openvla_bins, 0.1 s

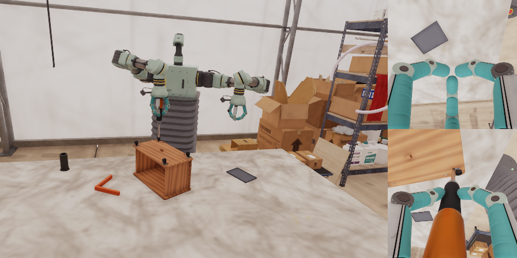R -185 -83 1402, -4 96 27, 2 -27 96, 22, tips 0 -21 144, 16 8 144, -16 10 144. L 239 -52 1503, -7 95 31, -63 -28 72, 10, tips 0 13 132, 11 -6 133, -11 -7 133. Base. Camera 705, 6 -95 -31

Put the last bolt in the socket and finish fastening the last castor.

128 130 128 128 128 128 14 128 128 128 128 128 128 128 128 128 128 128 128 128 128 128 18 128 128 128 128 128 128 128 128 128 128 128 128
